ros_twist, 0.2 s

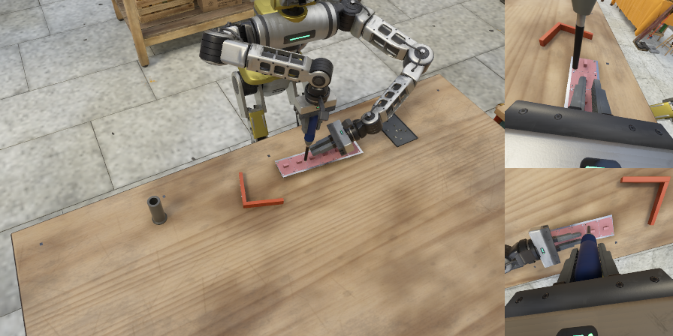R 451 -108 976, 0 0 -100, 0 -100 0, 32. L 428 -65 821, -10 -90 -42, -99 11 0, 12. Base. Camera 1167 -568 1876, -56 21 -80, 35 94 0

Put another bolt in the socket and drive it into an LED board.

right_twist: {linear: {x: 0.008, y: -0.112, z: -0.064}, angular: {x: 0.00, y: 0.00, z: 0.00}}
right_gripper: {position: 0.000}
left_twist: {linear: {x: -0.007, y: -0.145, z: -0.047}, angular: {x: 0.43, y: -0.03, z: 0.06}}
left_gripper: {position: 0.009}
cmd_vel: {linear: {x: 0.000, y: 0.000}, angular: {z: 0.00}}
